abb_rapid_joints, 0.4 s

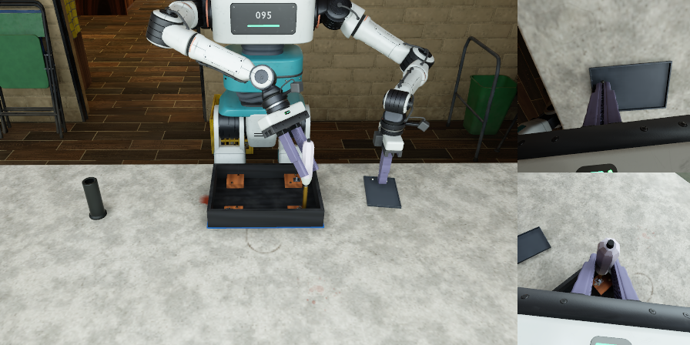R joints 97 8 -111 80 -107 38 -136, 603 106 166, 48 43 -76, 67 -74 0, 28. L joints 36 59 -46 99 65 -90 -64, 431 363 16, 0 0 -100, 100 -7 0, 2. Torso joints 354. Base. Camera 1538 -31 781, -83 1 -56, 1 100 0
T_ROB_R: MoveAbsJ [97.3,8.1,-110.7,80.1,-107.1,38.2,-136.2], vmax, fine, tool0;
T_ROB_R: g_MoveTo 28.1;
T_ROB_L: MoveAbsJ [36.2,58.6,-45.8,99.2,64.5,-89.6,-63.7], vmax, fine, tool0;
T_ROB_L: g_MoveTo 1.9;
Set_torso [354.1];
Set_base [0.0,0.0,0.0];

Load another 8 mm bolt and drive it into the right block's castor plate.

T_ROB_R: MoveAbsJ [96.8,8.0,-111.0,79.7,-107.0,38.0,-136.3], vmax, fine, tool0;
T_ROB_R: g_MoveTo 0.2;
T_ROB_L: MoveAbsJ [36.3,58.6,-45.8,99.2,64.6,-89.6,-63.7], vmax, fine, tool0;
T_ROB_L: g_MoveTo 0.1;
